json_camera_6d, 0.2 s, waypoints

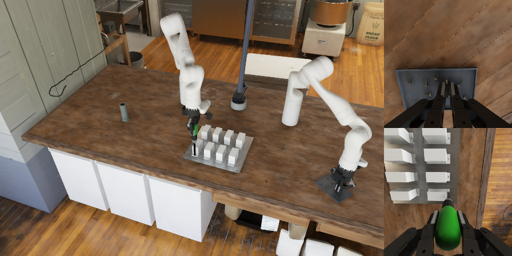R 10 3 1594, 3 77 63, -38 60 -71, 34. L 684 272 1491, 3 78 62, 46 54 -70, 7. Camera 1190, -3 -78 -62
{"right": {"position": [0.010, 0.003, 1.594], "rotation": [0.926, 0.217, -0.310, -0.377, 0.596, -0.709], "gripper": 0.034}, "left": {"position": [0.684, 0.272, 1.491], "rotation": [0.885, -0.312, 0.346, 0.465, 0.542, -0.700], "gripper": 0.007}}

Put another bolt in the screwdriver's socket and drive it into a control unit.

{"right": {"position": [0.010, 0.007, 1.598], "rotation": [0.925, 0.216, -0.313, -0.379, 0.593, -0.710], "gripper": 0.025}, "left": {"position": [0.684, 0.273, 1.493], "rotation": [0.888, -0.305, 0.343, 0.458, 0.548, -0.699], "gripper": 0.002}}
